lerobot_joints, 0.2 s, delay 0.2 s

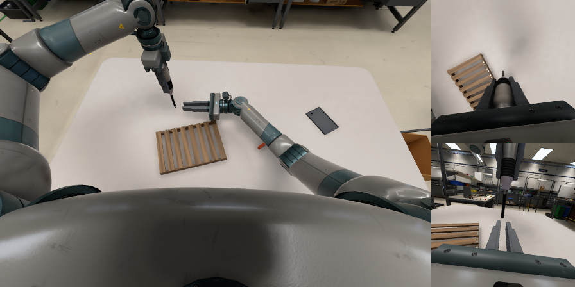R joints 30 10 -45 71 -66 51 -88, 591 158 98, 3 100 -8, 100 -4 -4, 15. L joints 75 40 -74 106 -99 100 -28, 589 209 232, 0 0 -100, 100 -4 0, 36. Torso joints 768. Base. Camera 117 4 710, 42 1 -91, 2 -100 0
{"right_j1.pos": 29.8, "right_j2.pos": 9.9, "right_j3.pos": -44.8, "right_j4.pos": 71.0, "right_j5.pos": -66.4, "right_j6.pos": 51.1, "right_j7.pos": -87.7, "right_grip.pos": 12, "left_j1.pos": 75.2, "left_j2.pos": 40.1, "left_j3.pos": -73.5, "left_j4.pos": 106.3, "left_j5.pos": -99.0, "left_j6.pos": 99.6, "left_j7.pos": -28.1, "left_grip.pos": 28, "t1.pos": 767.9, "forward.pos": 0.0, "left.pos": 0.0, "turn_left.pos": 0.0}

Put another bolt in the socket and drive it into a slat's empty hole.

{"right_j1.pos": 35.4, "right_j2.pos": 25.6, "right_j3.pos": -52.6, "right_j4.pos": 82.0, "right_j5.pos": -70.2, "right_j6.pos": 49.5, "right_j7.pos": -50.1, "right_grip.pos": 9, "left_j1.pos": 74.2, "left_j2.pos": 36.1, "left_j3.pos": -74.2, "left_j4.pos": 114.3, "left_j5.pos": -99.1, "left_j6.pos": 100.9, "left_j7.pos": -15.9, "left_grip.pos": 0, "t1.pos": 768.1, "forward.pos": 0.0, "left.pos": 0.0, "turn_left.pos": 0.0}
